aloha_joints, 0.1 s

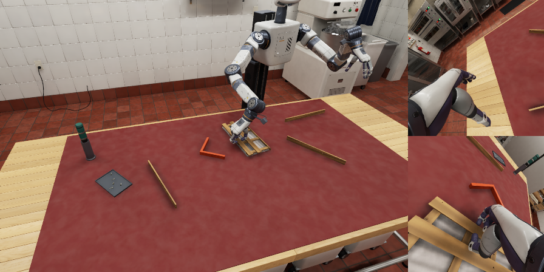R joints 50 57 -46 53 37 -84 88, 535 -670 12, -2 9 -100, -12 -99 -8, 11, tips 17 29 106, 18 65 107, 7 45 63, -10 43 56, -22 42 51. L joints 63 10 -31 97 23 -113 34, 618 95 275, 0 0 -100, -100 0 0, 96, tips 15 12 123, 21 -106 124, 4 -106 125, -13 -107 122, -28 -104 102. Torso joints 630. Base. Camera 1350 -1371 833, -69 41 -59, 51 86 0
[1.093, 0.173, -0.533, 1.688, 0.395, -1.978, 0.598, 1.00, 0.015, 0.012, 0.123, 0.021, -0.106, 0.124, 0.004, -0.106, 0.125, -0.013, -0.107, 0.122, -0.028, -0.104, 0.102, 0.873, 0.998, -0.811, 0.924, 0.639, -1.473, 1.544, 0.12, 0.017, 0.029, 0.106, 0.018, 0.065, 0.107, 0.007, 0.045, 0.063, -0.010, 0.043, 0.056, -0.022, 0.042, 0.051, 0.630, 0.000, 0.000, 0.000]

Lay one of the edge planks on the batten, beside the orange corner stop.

[1.093, 0.173, -0.532, 1.688, 0.395, -1.978, 0.598, 1.00, 0.015, 0.012, 0.123, 0.021, -0.106, 0.124, 0.004, -0.106, 0.125, -0.013, -0.107, 0.122, -0.028, -0.104, 0.102, 0.873, 0.998, -0.811, 0.925, 0.638, -1.474, 1.544, 0.14, 0.017, 0.027, 0.106, 0.018, 0.067, 0.107, 0.007, 0.044, 0.063, -0.011, 0.042, 0.056, -0.022, 0.041, 0.051, 0.630, 0.000, 0.000, 0.000]
